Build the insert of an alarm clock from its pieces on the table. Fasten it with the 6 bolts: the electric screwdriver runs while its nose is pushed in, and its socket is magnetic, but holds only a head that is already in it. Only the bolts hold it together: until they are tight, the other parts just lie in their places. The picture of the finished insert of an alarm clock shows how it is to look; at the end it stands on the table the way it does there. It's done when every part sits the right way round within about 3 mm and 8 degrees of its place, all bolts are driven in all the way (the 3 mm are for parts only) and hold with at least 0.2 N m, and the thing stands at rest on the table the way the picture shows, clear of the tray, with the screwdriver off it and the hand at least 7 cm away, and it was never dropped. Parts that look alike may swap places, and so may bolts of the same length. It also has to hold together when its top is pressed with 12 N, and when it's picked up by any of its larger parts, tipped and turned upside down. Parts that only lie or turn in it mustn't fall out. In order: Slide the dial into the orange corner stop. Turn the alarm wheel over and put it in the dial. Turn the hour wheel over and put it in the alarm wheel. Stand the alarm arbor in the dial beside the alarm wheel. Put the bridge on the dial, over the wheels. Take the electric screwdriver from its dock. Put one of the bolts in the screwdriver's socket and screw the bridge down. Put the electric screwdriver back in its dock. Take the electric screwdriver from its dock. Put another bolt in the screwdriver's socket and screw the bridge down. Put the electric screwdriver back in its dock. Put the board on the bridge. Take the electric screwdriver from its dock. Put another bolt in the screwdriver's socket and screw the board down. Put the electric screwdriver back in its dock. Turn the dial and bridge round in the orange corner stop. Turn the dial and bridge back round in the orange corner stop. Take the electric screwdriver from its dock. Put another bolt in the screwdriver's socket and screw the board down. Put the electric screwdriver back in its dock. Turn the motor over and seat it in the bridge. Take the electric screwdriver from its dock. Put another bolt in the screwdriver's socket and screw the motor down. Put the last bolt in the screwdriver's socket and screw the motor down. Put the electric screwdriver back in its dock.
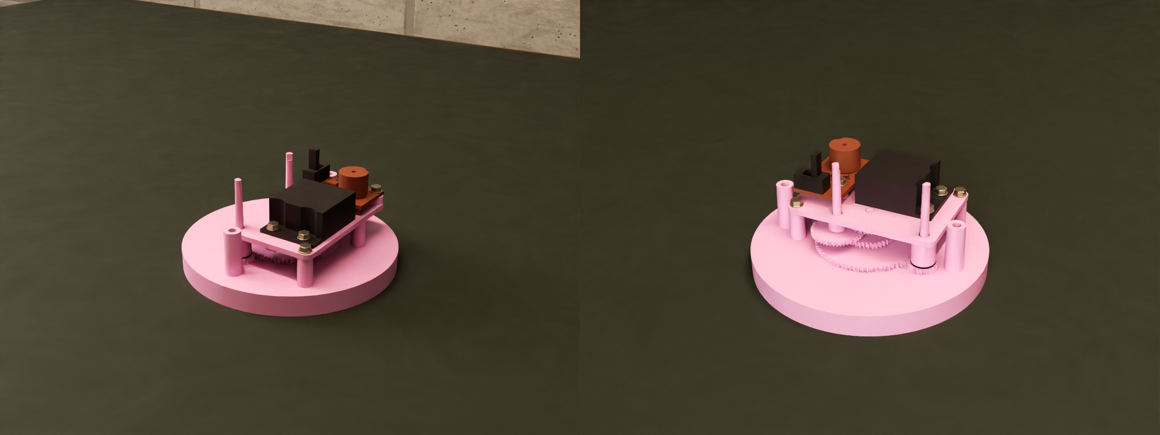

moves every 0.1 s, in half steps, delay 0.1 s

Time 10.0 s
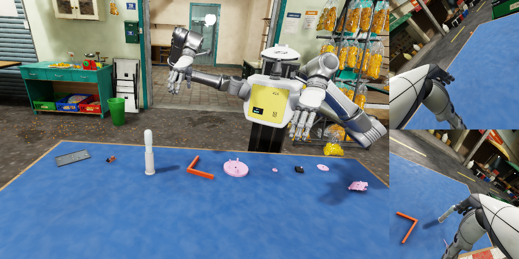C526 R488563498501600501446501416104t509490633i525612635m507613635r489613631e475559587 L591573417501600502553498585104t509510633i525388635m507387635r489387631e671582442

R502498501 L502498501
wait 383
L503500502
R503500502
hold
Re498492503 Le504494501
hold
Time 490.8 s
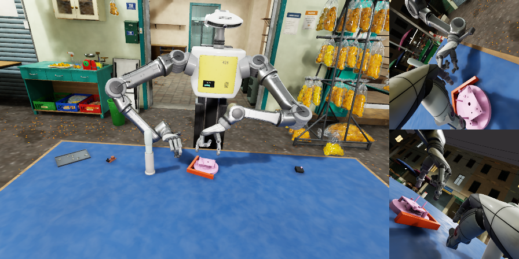C526 R485643476531565431525424439006t517535622i518567624m506547580r489543571e398575525 L518632475496596472599500484059t510501634i516398635m507453580r489456571e632593502

B498452498
R492500501498500499500 B498446498
B498446498
B499454498
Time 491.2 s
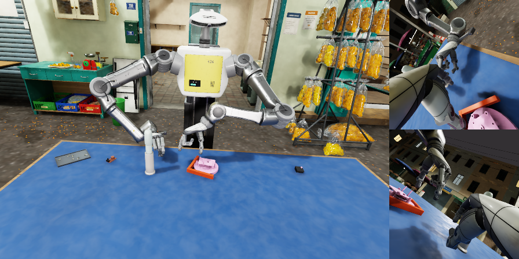C526 R461643477531565430524424440006t517535622i518567624m506547580r489543571e378575527 L495632476496596472599499484059t510501634i516398635m507453580r489456571e612593502

B499465498
B499480499
hold
L508498503
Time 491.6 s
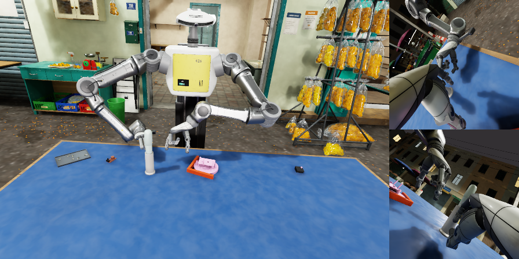C526 R448643478531565430523424440006t517535622i518567624m506547580r489543571e363575528 L482633477496596472599499483059t510501634i516398635m507453580r489456571e597593503

hold
hold
hold
hold
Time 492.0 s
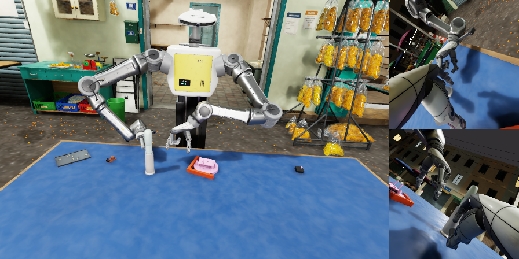C526 R449643478531565430524424440006t517535622i518567624m506547580r489543571e363575529 L483633477496596472599499483059t510501634i516398635m507453580r489456571e596593503

hold
hold
hold
hold
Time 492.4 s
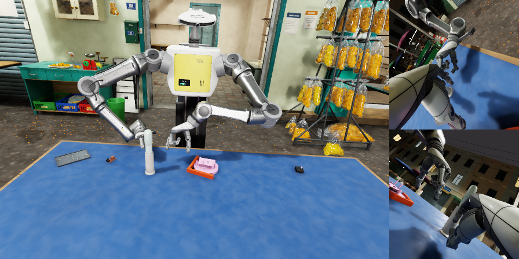C526 R449643478531565430524424440006t517535622i518567624m506547580r489543571e362575529 L483633477496596472599499483059t510501634i516398635m507453580r489456571e596593502

hold
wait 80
Lt500501500i501498500m500500503
Lt499504500i503495500m499496521r500502512
Lt499507500i506492500m498474545r499494537
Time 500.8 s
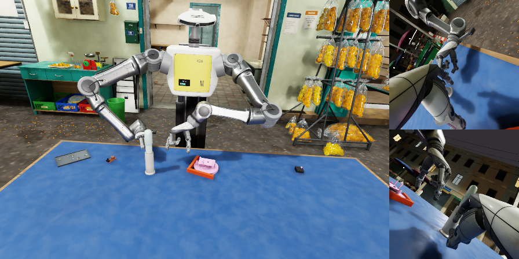C526 R449643478531565430524424440006t517535622i518567624m506547580r489543571e362575529 L483633477496596472599499483060t510501634i517397635m507453583r489456572e596593503

Lt499508500i507492500m499449548r498457557
Lm501446531r499438547
Lm502460511r501443521
Lt500501500m501480501r501468502
